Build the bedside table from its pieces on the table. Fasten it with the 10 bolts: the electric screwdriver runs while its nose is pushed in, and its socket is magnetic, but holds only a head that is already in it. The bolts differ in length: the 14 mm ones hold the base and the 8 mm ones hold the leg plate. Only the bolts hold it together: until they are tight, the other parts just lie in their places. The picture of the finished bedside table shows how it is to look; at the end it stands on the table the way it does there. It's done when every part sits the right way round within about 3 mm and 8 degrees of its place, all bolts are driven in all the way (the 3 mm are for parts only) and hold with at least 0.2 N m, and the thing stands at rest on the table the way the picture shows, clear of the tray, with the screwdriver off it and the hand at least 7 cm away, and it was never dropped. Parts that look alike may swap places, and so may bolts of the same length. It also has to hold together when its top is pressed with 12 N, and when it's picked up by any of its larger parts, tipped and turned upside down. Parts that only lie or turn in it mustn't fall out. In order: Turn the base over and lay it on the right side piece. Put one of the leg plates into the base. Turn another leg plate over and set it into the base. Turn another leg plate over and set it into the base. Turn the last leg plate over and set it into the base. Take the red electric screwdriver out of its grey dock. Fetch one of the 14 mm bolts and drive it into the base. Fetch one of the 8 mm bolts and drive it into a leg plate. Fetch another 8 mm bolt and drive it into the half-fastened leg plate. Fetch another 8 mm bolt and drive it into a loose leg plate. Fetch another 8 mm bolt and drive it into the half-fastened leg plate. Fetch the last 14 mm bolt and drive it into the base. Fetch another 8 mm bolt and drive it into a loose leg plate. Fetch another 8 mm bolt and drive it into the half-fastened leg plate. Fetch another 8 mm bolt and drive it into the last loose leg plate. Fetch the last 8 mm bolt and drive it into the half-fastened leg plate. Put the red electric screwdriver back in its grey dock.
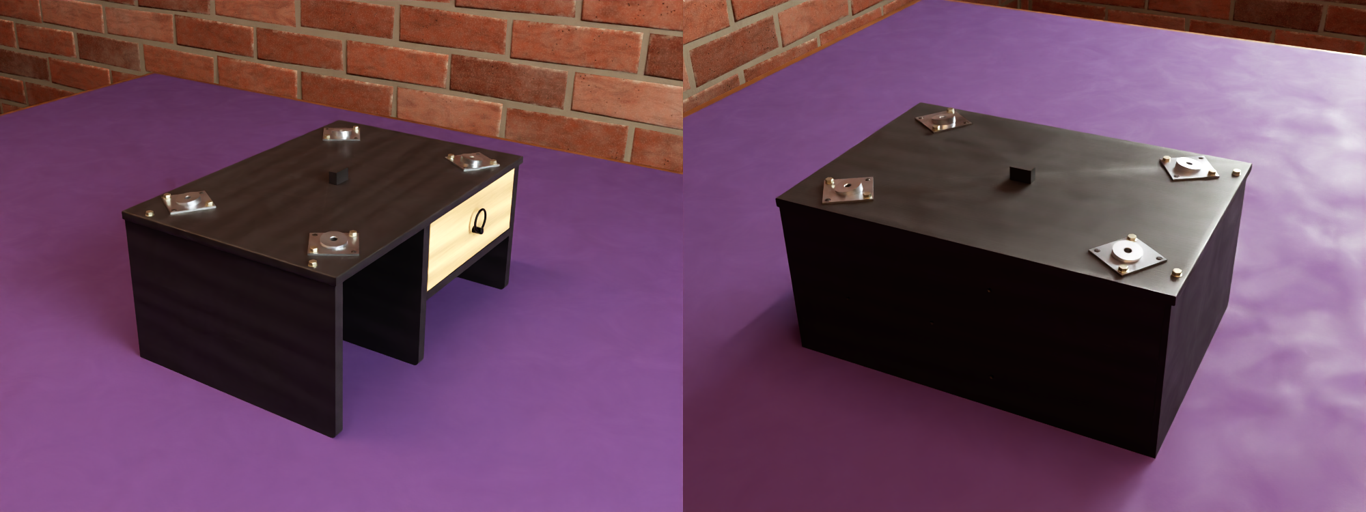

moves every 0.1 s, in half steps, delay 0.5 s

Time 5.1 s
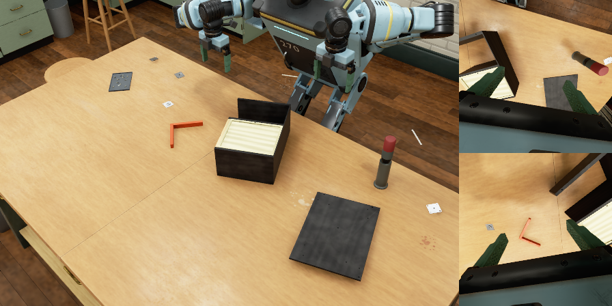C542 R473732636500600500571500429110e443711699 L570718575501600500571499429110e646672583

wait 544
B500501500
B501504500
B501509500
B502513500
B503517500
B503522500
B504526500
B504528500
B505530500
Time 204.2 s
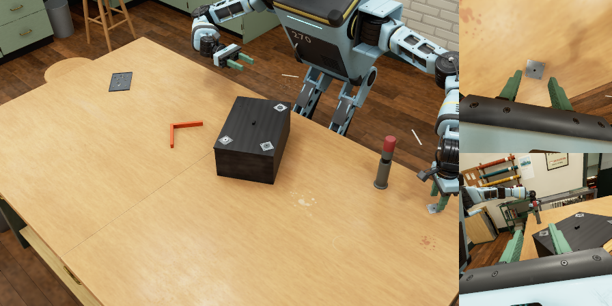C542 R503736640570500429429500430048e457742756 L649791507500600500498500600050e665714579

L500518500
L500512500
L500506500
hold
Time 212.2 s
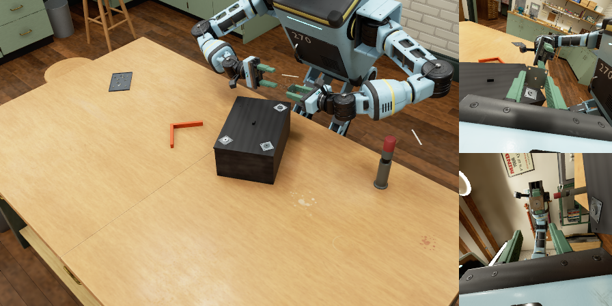C542 R527736616570483430512599488050e458747726 L537736599430511571571495570036e651718572

L500500500
hold
hold
hold
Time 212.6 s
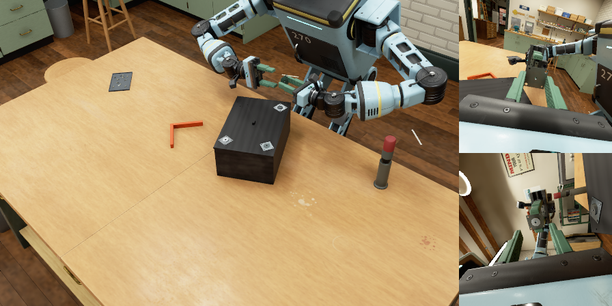C542 R527736616570483430512599488050e458747726 L533736610430500571571500570036e648723572

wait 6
R504500498
R507498492
R514496485500498500500
R521494480500496500500
R522494478499496502500
R519496479499496502500
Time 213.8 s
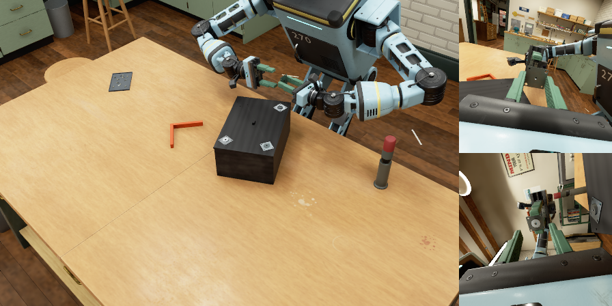C542 R527736616570483430512599488050e458747725 L533736610430500571571500570036e648723572

R518496485
R514498488
R510498492
R506500494
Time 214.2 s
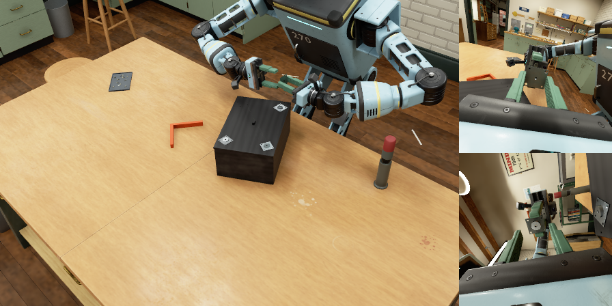C542 R531735613571483432512599488050e459746720 L533736610430500571571500570036e648723572

hold
R501500498
R501500498500500500460
R500500500500500500460
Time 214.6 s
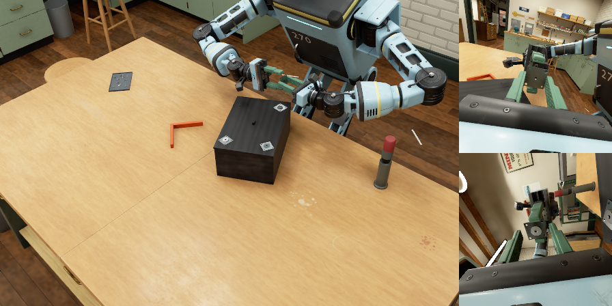C542 R534735609572483433512599488050e461746716 L533736610430500571571500570036e648723572

R500500500500500500460
R500500500500500500490
R500500500500500500490
R500500500500500500490
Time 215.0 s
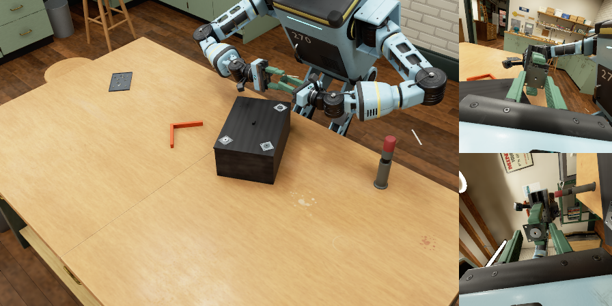C542 R535735609572483433512599488049e461746715 L533736610430500571571500570036e648723572

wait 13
L500500500500500500514
L500500500500500500512
hold
hold
R499500502
R495500504 L505500496
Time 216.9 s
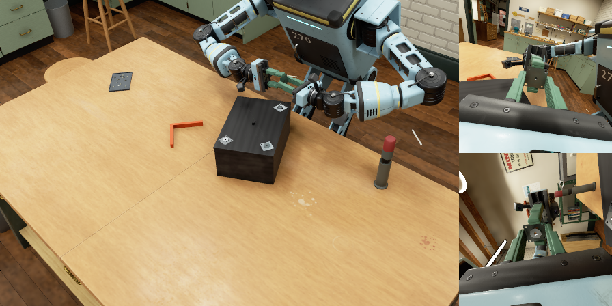C542 R535735609572483433512599488036e461746715 L533736610430500571571500570036e648723572

R492502509499500502500 L511500490
R486506512496502514500 L518500481
R480510514494502526500 L523500477
R479510511490500541500 L519500479
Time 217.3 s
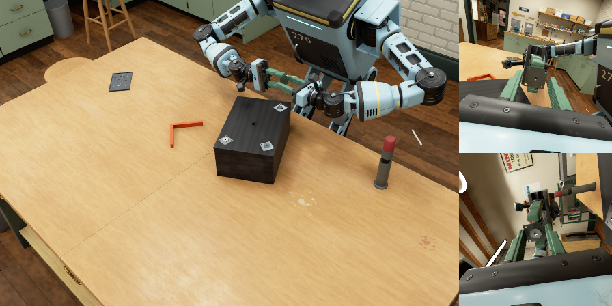C542 R534735609572483433512599488036e461746715 L533736610430500571571500570048e648723572

R479512508487500553500 L512500488
R477512507486498559500 L506500494
R476512509486496564500
R477512507486492564500
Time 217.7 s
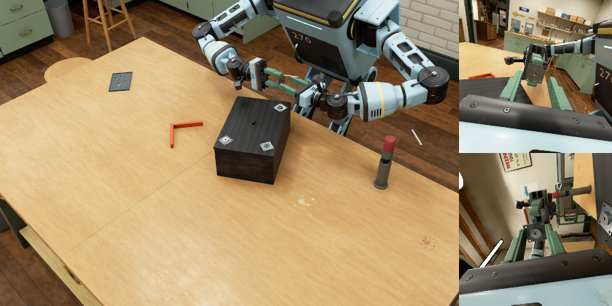C542 R531736611573489432501599485036e458742718 L537736606430500571571500570048e651722573

R475512506487490562500
R474512505488486560500e506394490
R475510504489482561500
R475510504489476561500
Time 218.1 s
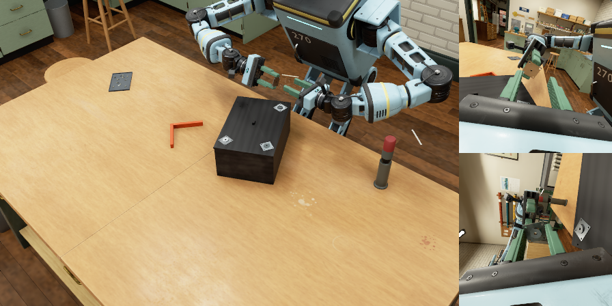C542 R527739613573513433460588474036e453722719 L539736604430500571571500570048e653722573

R475514506491474558500
R474510505492472556500
R474510505492468556500
R473510503493466554500
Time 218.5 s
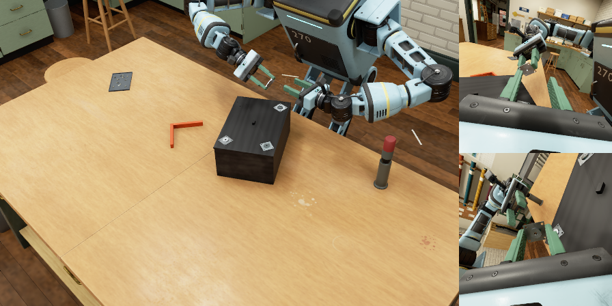C542 R521741614567540438429558460036e454700717 L539735604430500571571500570048e653721573

R473508503495464551500
R472510504498460550500
R472512504501458549500
R472510504503456546500
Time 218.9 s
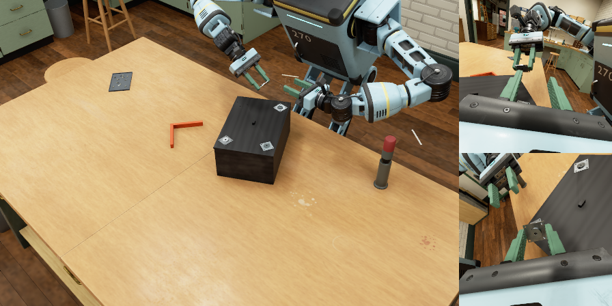C542 R515744615557564448423521440036e458686713 L539736604430500571571500570048e653721573

R472510504504454544500
R471512502508452542500
R473512503509452540500e531486463
R475514504513450538500
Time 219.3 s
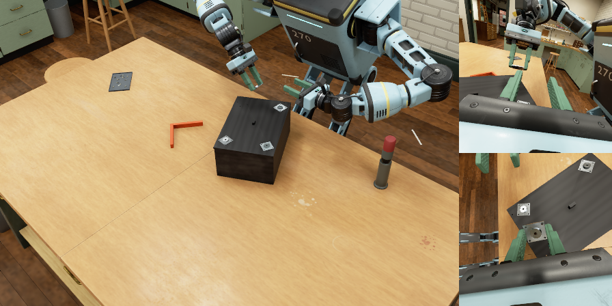C542 R509746616542582462442492419036e463679708 L539736604430500571571500570048e653721573

R475516506514448536500
R478516506514450531500
R480522507517456526500
R488526505514466520500e523502469
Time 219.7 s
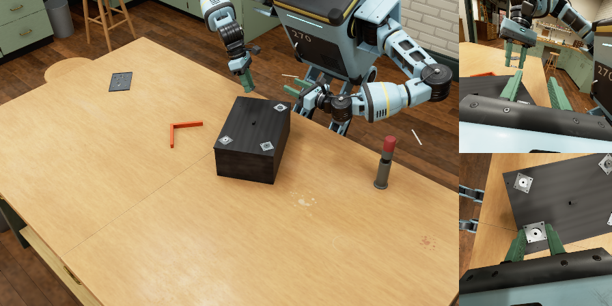C542 R503749617524595478479483404036e468677700 L539736604430500571571500570048e653721573

R493528503509478512500
R496522502
R499516502502498501500
R500508500
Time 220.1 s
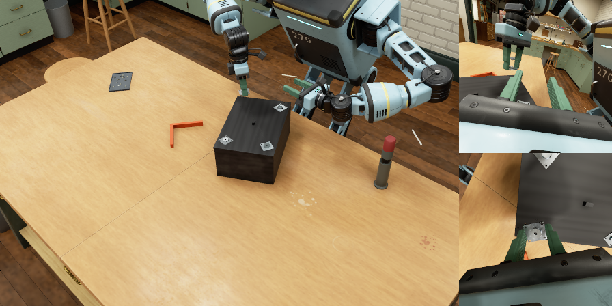C542 R498753618506600495519494402036e474677692 L539736604430500571571500570048e653722573

hold
R500500500
hold
hold
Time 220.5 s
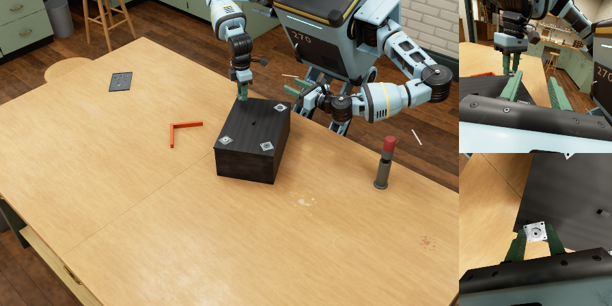C542 R497758619500600500529500404036e475678689 L539736604430500571571500570048e653722573

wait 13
R500502500
R500504500
R498510499
R498514499
R500518500
R499518502
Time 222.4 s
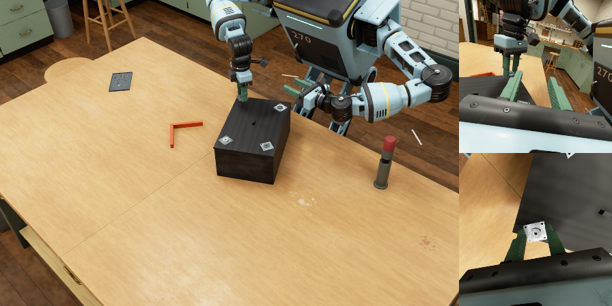C542 R497758619500600500529500404036e475679689 L539736604430500571571500570048e653722573

R499516502
R498512499
R500510500
R500506500
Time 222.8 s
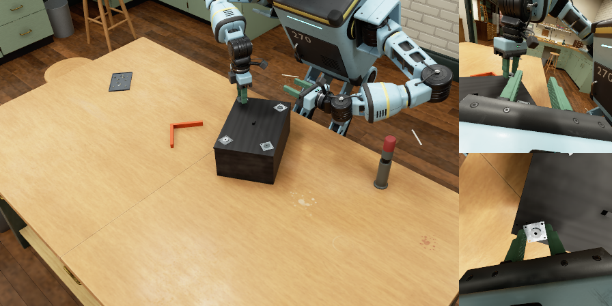C542 R496761619500600500529500404036e475680688 L539736604430500571571500570048e653722573

R500504500
R501504498
hold
R500504500500500500500
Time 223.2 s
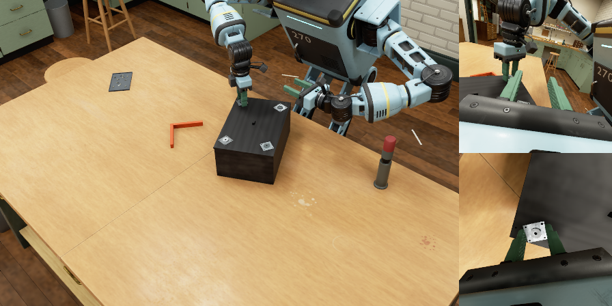C542 R496764619500600500529500404036e475682688 L539736604430500571571500570048e653722573

R500504500
hold
hold
hold
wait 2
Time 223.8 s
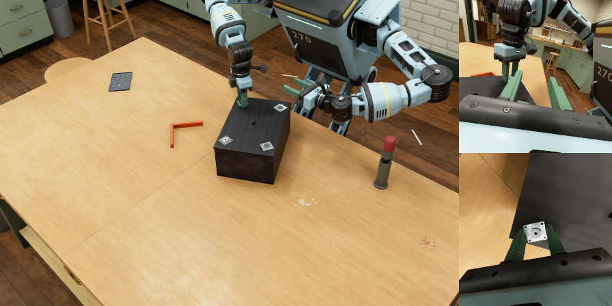C542 R496764619500600500529500404036e475682688 L539736605430500571571500570048e653722573

hold
R500504500500500500514
R500504500500500500509
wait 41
R500500500 L503500495498500499510
R500494500 L512502488494500494500
R498482503500500500467 L529502475484500488500
R494466510 L547502460475502483500
R485454526e490468533 L559504447469502477500
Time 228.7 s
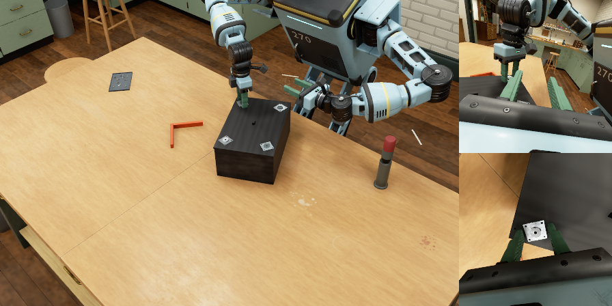C542 R496764619500600500529500404045e475682688 L539736604430500571571500570048e653722573

R472452544 L567502438464502474500
R463458559 L569498434461502472500
R458470571 L570496432461504472500
R454478577e456498583 L573494432462504470500
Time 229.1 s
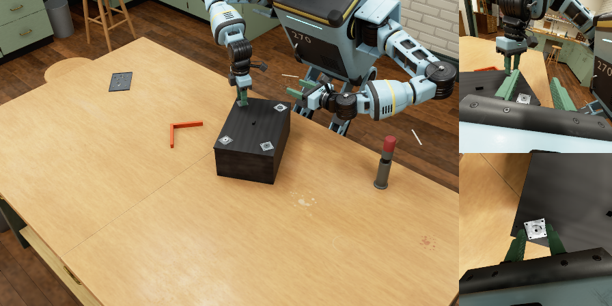C542 R496760620500600500529500404022e474680689 L545736599431514571572502570058e658717575

R449486579 L576494431462504470500
R448492581 L576494431462506470500
R448494583e463524594 L577494429462508470500
R450494584 L579492430462508470500e502486501
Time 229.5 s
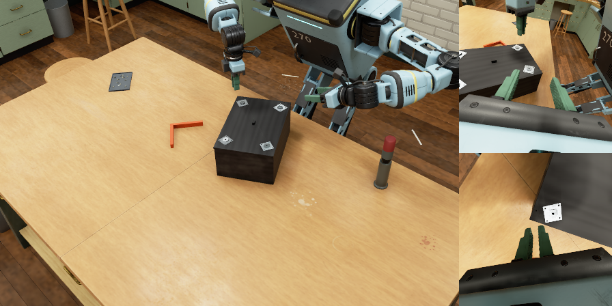C542 R488751632500600500529500404012e468673703 L560736584438546563574507567058e666712579

R452498585e472534595 L577494432463508469500
R453498584 L576498431465508470500
R449506586 L576506431466508468500
R446498584 L577508429464508467500
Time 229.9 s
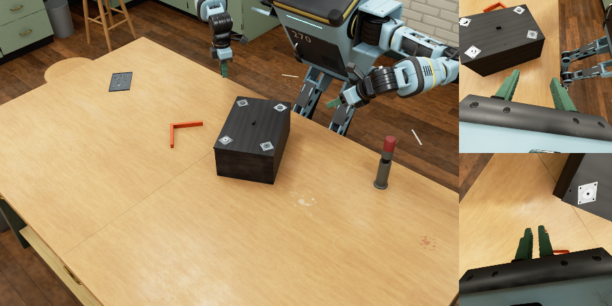C542 R477749650500600499529499404012e459676723 L577735569453575547577509563058e668709581

R447498585e498548594 L577520432464508467500
R452496581 L570528441469508470500e511496509
R455496576e510534578 L556532452475508476500
R463494559 L535530465482506483500
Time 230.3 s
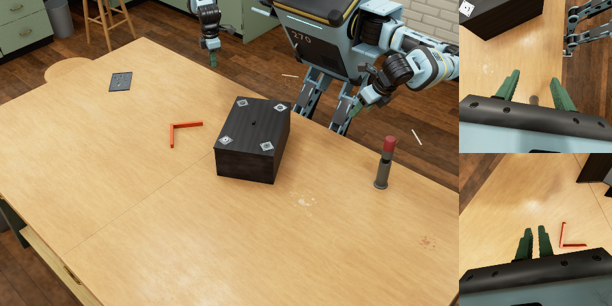C542 R466748669500600499529499404012e455683744 L594734554474593526582507557058e668708581

R476500541 L518528481492504490500
R486496520 L505514491495502497500
R495500509 L502508497
hold
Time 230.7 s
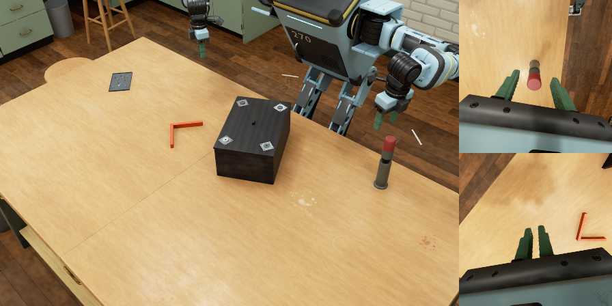C542 R455747686500600499529499404012e456691764 L610739540496600505586501552058e670708582

hold
R501500498
hold
hold
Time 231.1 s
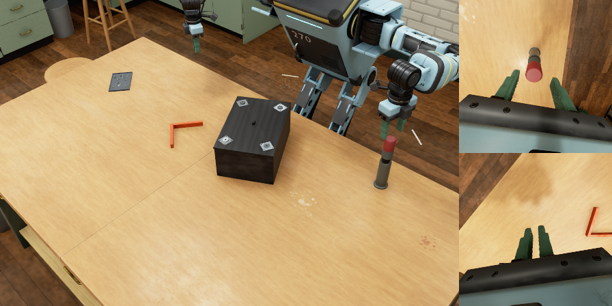C542 R451747693500600500529500404012e457695769 L612743538500600500586500550058e671709583

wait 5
L498504499
L499510497
L500522496
L499532497
L498542499
L500548500
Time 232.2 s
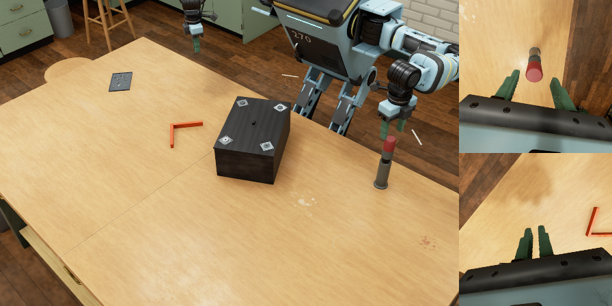C542 R451747692500600500529500404012e457694769 L612743538500600500587500550058e671709583

L501554498
L500556496
L502550497
L503542499
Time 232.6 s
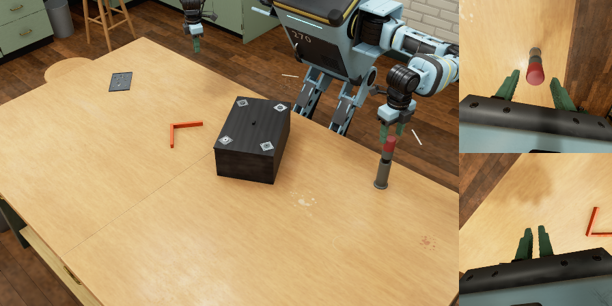C542 R451747692500600500529500404012e457694769 L612749537500600500587500550058e672709583

L502528501
L500516500
L500508500
hold
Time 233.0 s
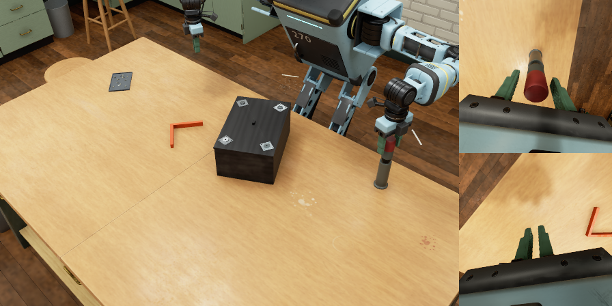C542 R451747692500600500529500404012e457694769 L612760536500600500587500550058e672711584

hold
L500500500500500500460
L500500500500500500460
L500500500500500500460
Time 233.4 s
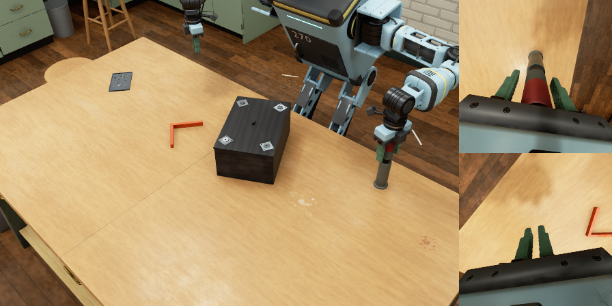C542 R451747692500600500529500404012e457694769 L612766536500600500587500550058e673711584

L500500500500500500460
hold
hold
hold
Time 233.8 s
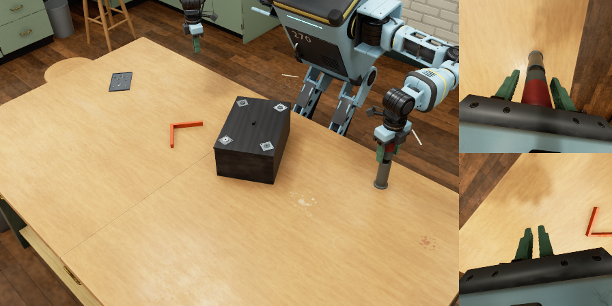C542 R451747692500600500529500404012e457694769 L612766536500600500587500550048e673711584

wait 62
L499494502
L499486502
L499472502
L500458500
L498452499
L498450499
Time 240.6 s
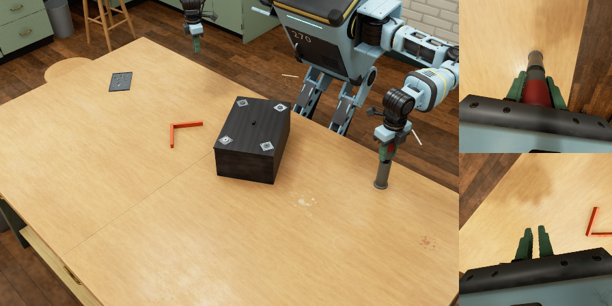C542 R451747692500600500529500404012e457694769 L612766537500600500587500550036e673711584

L501450498
L501450498
L500450500
L499450502
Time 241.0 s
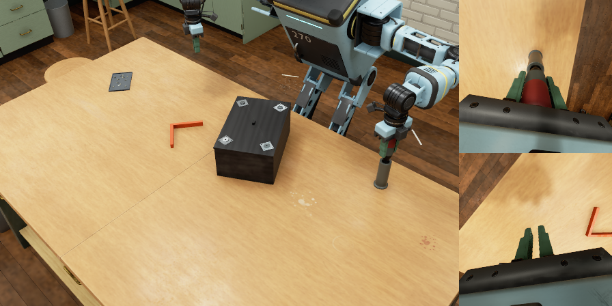C542 R451747692500600500529500404012e457694769 L612759537500600500587500550036e673711584

L498448503
L495448504501498498500
L484448511501494498500
L466452522500488500500
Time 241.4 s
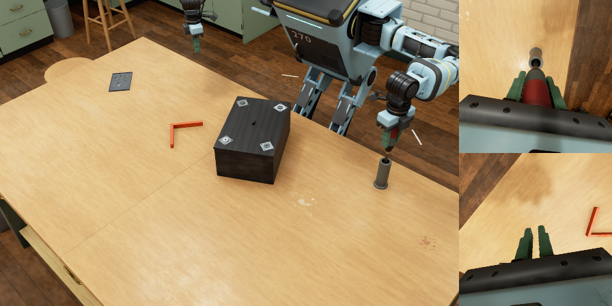C542 R451747692500600500529500404012e457694769 L612749536500600500587500550036e671709583

L447456534500480500500
L432460544500474500500
L422466549500472500500e453482477
L416474552500472500500
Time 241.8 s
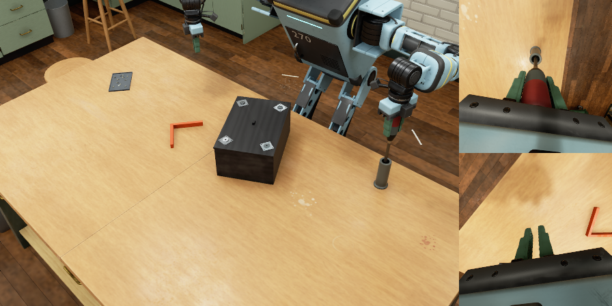C542 R451747692500600500529500404012e457694769 L611738537501600500586499551036e668708581

L416480555500470500500
L417486558502470501500e445480479
Re501508503 L418486556501472503500e446468485
L418492556500472500500e444462488
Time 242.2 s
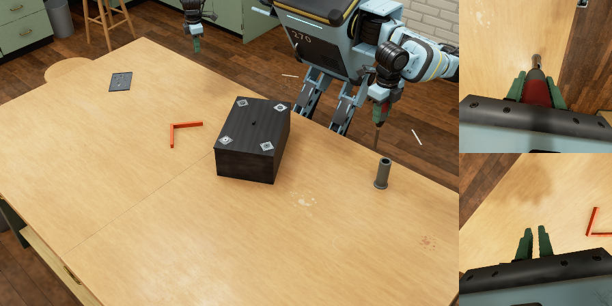C542 R451747692500600500529500404012e457694769 L599729545501600500576500565036e659705576

L419496554500470500500
L413492553499470502500e432464492
L415498554502470501500e430460496
L415494557500470500500
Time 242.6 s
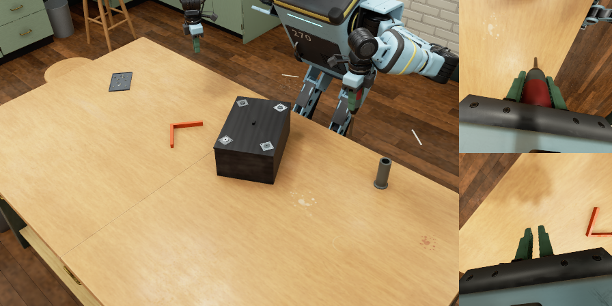C542 R451747692500600500529500404012e457693769 L580724557500600500560500580036e647700571

L415492557499472502500e422470502
L416496555500472500500
L415492557500470500500
L414494558502470501500
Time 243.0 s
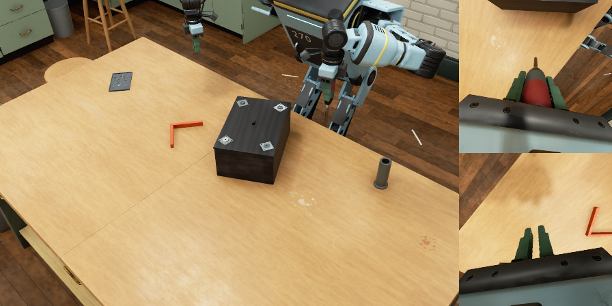C542 R451748692500600500529500404012e457694769 L562724569501600500541500591036e632693569

L414496558501470503500e417478523
L414494558499472502500
L414492556499472502500
L414490556500470500500
